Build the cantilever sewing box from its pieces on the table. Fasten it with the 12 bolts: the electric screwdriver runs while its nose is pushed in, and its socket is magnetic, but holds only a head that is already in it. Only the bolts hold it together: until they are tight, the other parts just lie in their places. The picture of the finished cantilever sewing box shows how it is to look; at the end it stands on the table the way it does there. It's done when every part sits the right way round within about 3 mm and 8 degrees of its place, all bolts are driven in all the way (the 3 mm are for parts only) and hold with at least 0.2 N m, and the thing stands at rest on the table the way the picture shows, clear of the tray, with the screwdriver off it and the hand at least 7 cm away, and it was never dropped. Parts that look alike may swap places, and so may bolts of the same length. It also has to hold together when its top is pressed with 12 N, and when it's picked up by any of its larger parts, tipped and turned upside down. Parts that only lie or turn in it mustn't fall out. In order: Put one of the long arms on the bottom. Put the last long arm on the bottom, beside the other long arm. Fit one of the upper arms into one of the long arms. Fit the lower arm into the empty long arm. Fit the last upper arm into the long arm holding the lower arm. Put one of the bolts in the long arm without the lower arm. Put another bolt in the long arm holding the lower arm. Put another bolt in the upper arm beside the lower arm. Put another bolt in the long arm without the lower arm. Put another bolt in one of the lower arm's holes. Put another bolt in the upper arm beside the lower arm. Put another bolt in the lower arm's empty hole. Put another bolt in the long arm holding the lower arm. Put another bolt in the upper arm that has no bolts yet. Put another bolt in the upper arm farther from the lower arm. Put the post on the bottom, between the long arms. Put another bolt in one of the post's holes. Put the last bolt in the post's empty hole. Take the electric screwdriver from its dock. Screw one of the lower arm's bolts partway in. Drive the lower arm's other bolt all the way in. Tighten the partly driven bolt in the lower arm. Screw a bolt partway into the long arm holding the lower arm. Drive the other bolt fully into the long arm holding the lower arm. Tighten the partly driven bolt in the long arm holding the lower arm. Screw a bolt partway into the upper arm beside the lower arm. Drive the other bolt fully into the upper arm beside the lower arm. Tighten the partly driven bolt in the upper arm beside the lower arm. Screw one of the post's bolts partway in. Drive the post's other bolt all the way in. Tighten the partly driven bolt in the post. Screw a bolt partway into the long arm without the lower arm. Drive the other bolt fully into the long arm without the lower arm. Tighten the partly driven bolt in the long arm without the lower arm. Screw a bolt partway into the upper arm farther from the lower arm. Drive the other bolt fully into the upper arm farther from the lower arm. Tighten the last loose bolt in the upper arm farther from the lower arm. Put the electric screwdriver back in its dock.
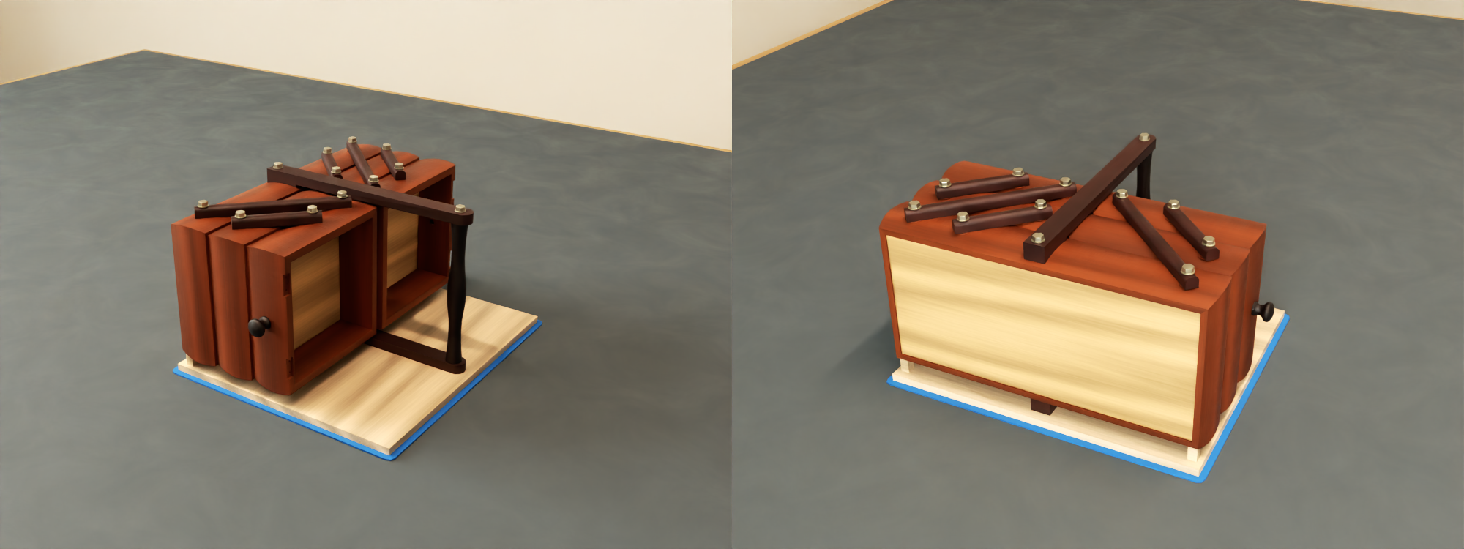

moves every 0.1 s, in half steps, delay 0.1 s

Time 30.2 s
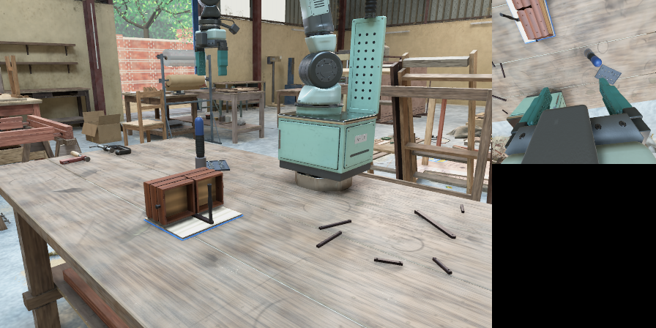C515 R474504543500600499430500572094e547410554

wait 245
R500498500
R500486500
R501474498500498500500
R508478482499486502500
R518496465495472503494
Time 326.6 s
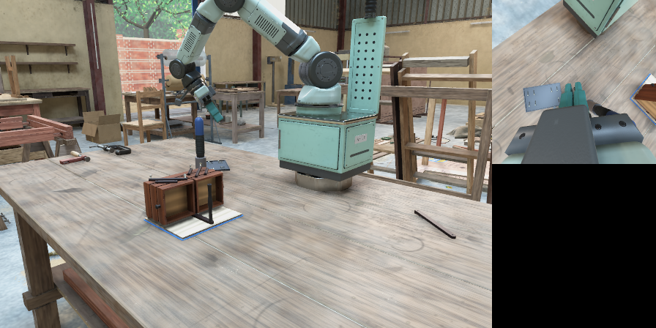C515 R477543580555583490518477404007e491442550

R497426418478490530500
R496432415478488530500
R495440404477486534500
R496452396478484538500
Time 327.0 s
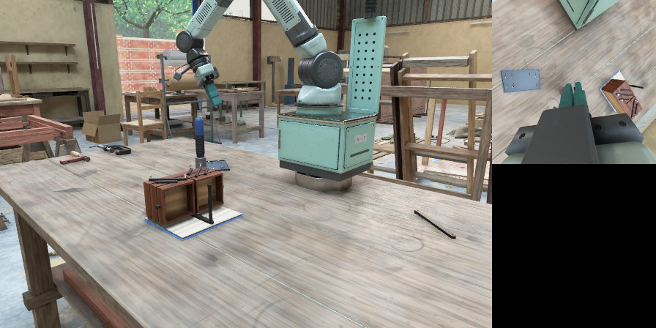C515 R476527563537591480531468411007e510425548

R497470392479482540500
R497486385480480544500
R498508389482480544500
R498526387484478545500
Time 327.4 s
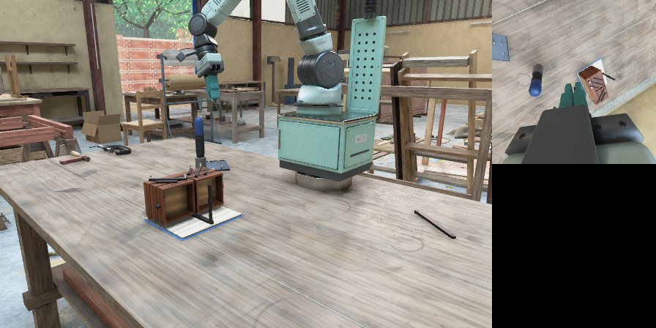C515 R475522540512595470553468421007e529415548

R496544396486480545500
R497558404489480542500
R498560422492482535500
R500558438494486528500
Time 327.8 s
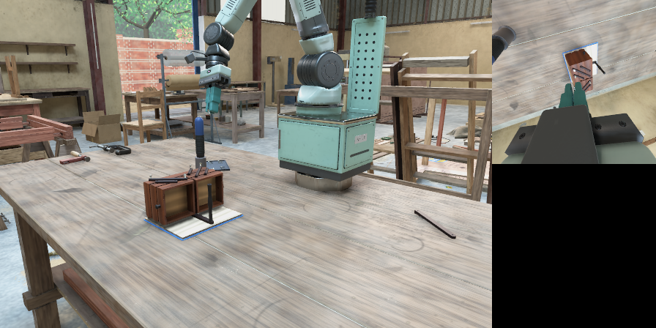C515 R475532519489592462571481433007e533414546

R498554449495490524500e451518502
R498552457496490519500
R499550463498490517500e451526477
R500552465497492515500e460530444
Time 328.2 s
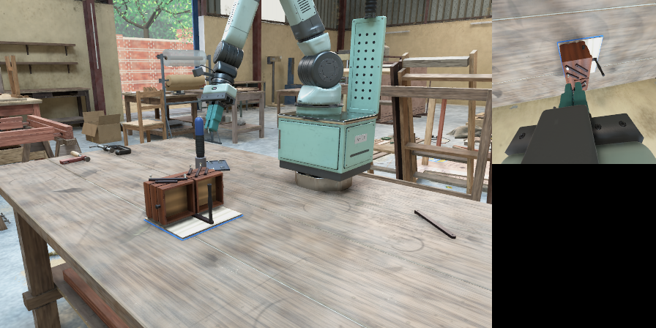C515 R475543508478588458579491439007e524417545

R498554467499494515500
R496552476499494515500
R499548486500496510500
R499544494
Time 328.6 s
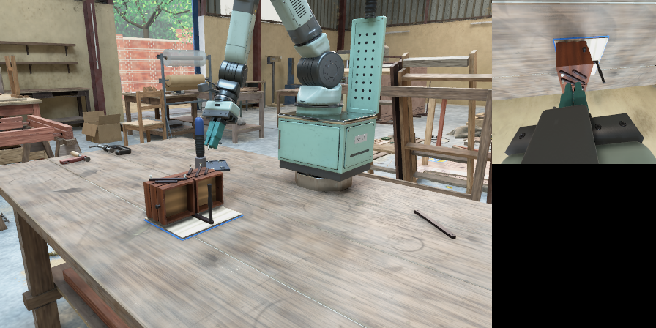C515 R475554502471585457582499443007e516424532

R500536498
R500526498
R500518500
R500512500
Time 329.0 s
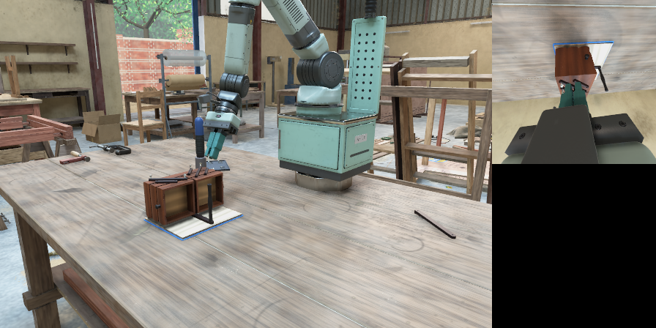C515 R475561502471585457583500444007e511431525

hold
hold
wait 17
R499502496
R498504492
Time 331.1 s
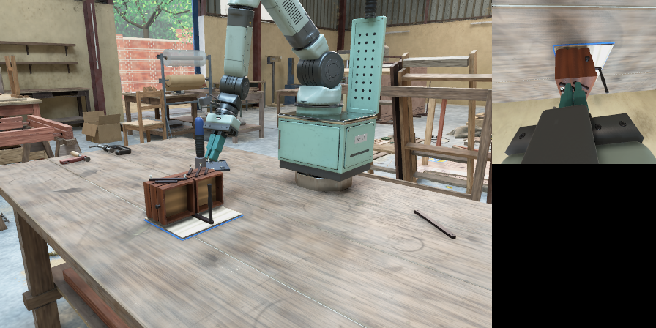C515 R475562502471585457582500443007e509432524

R498506490
R495506489
R496506491
R496506493
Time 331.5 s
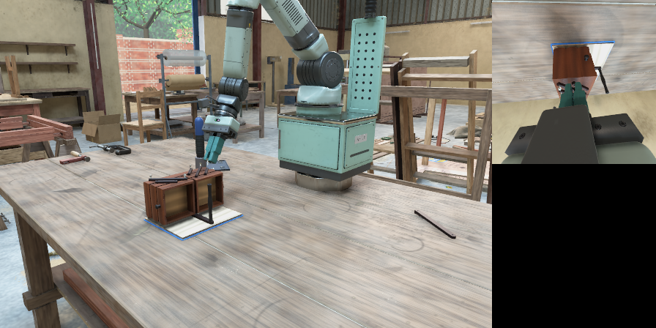C515 R474563499471585457583500444007e509433522

R497506497
R498506499
hold
R500502500
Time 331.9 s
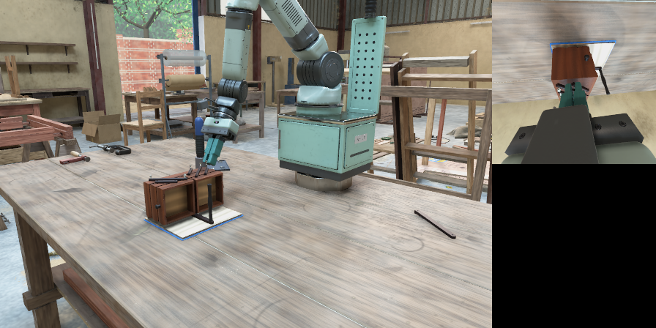C515 R474564499471585457582500443007e508434521

R502502500
hold
R500502500
R500502500
R500504500
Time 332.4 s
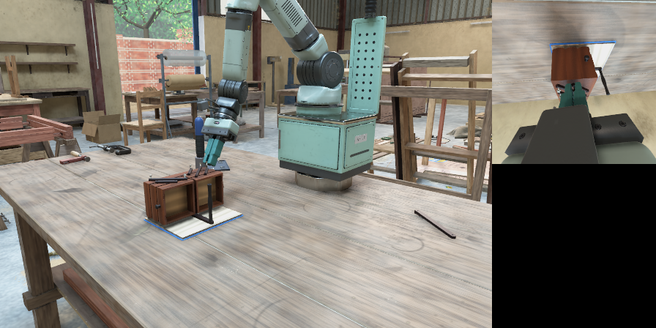C515 R474564499471585457582500443007e508435521

hold
R500504500
hold
R498504500
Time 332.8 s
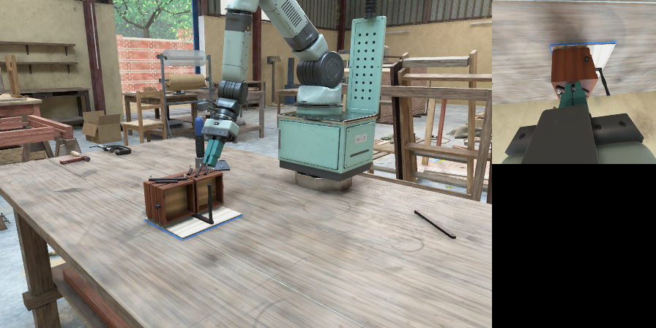C515 R474565499471585457583500444007e508435520

hold
hold
hold
hold
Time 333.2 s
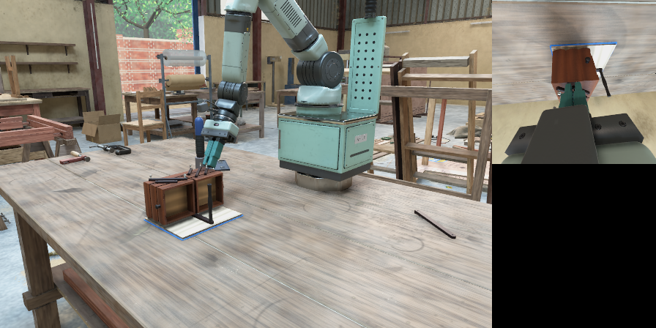C515 R473566499471585457583500443007e507436520

hold
hold
hold
hold
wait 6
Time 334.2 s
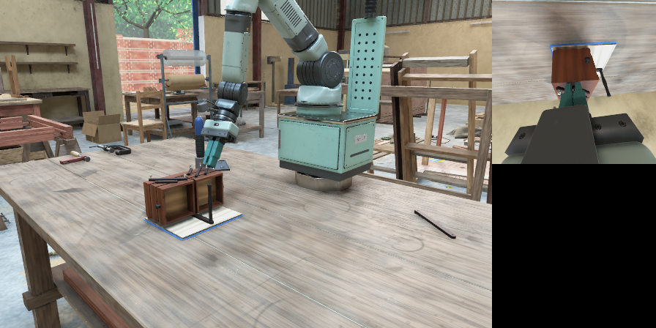C515 R473566499471585457582500443007e507436520

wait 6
R500500500500500500514
R500500500500500500506
hold
hold
hold
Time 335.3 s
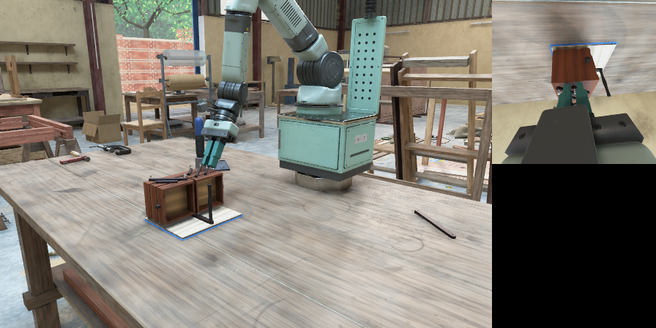C515 R473566499471585457583500443013e507436520

R500490500
R500476500
R501458514501502498500
R501448531505504495500
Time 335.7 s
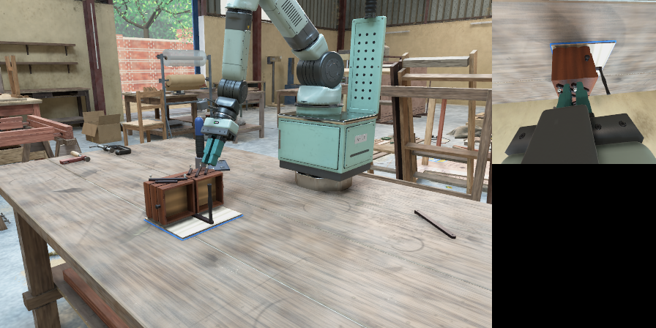C515 R473563499471585457582500443013e509434522

R500444551505508488500
R501450565508512484500
R500456576510512483500
R498464570511512485500e532470564
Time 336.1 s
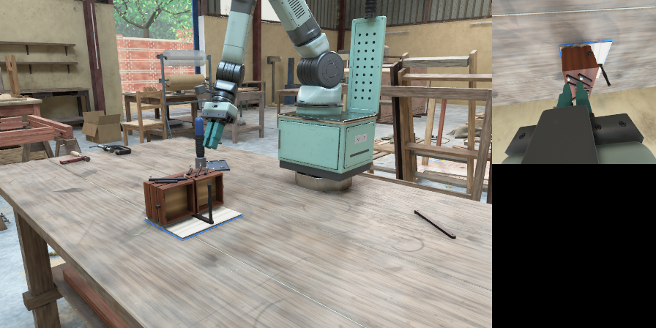C515 R474552508475589461579496439013e515423537

R498470566509512487500e533478525
R498474568511512485500
R502474584512514481500
R502476600515518478500
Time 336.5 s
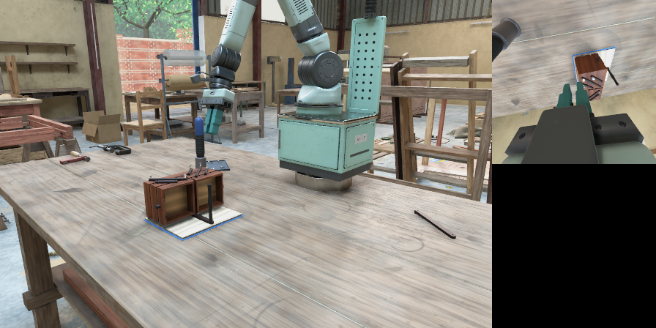C515 R473545523481593470573493432013e522418545

R502482611517520475500
R503490615518518473500
R503500615516518473500
R502508611517520475500
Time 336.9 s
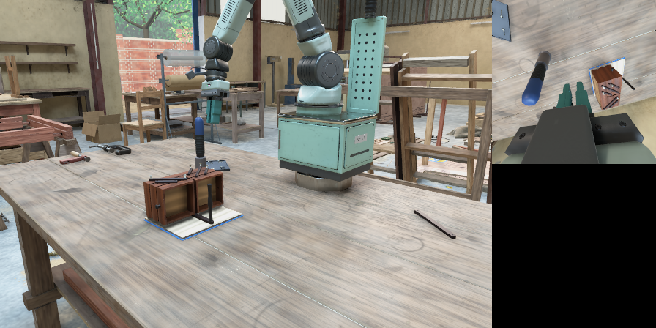C515 R474541545494598482562489422013e524417544

R502518609517520475500
R501526607517518475500
R502532602515518478500
R502538602515518478500
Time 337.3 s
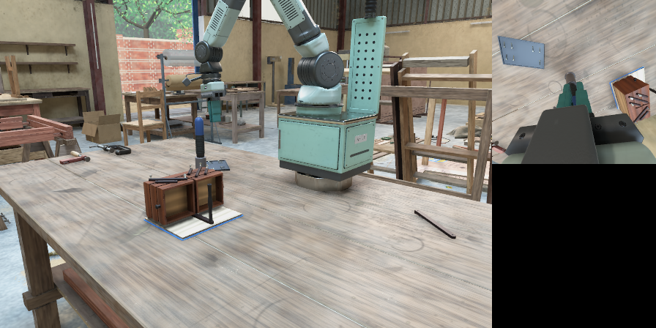C515 R474544568510599493548489413013e513424544

R501546597515516478500
R502552594516516480500
R502558592514516480500
R503560588514516480500
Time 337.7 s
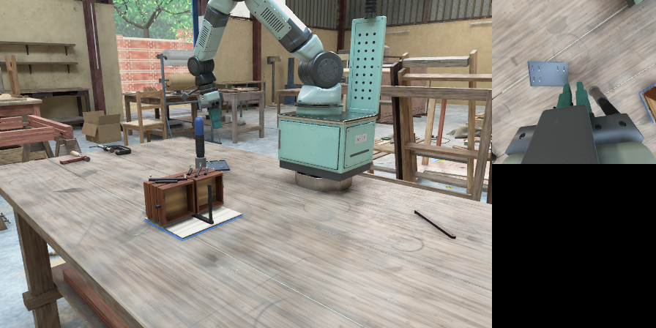C515 R474554589525597501536492407013e496437546

R500560578512514483500
R501558572511512485500
R501556564509510487500
R501554555510508489500
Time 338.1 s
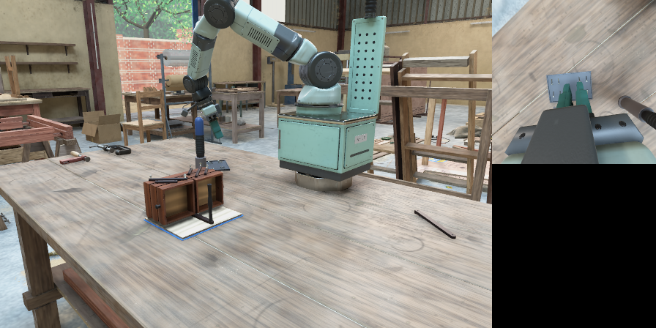C515 R474566606538592505525496403013e482454553

R501550545508508492500
R500546535504506493500
R500544525503504495500
R499540513
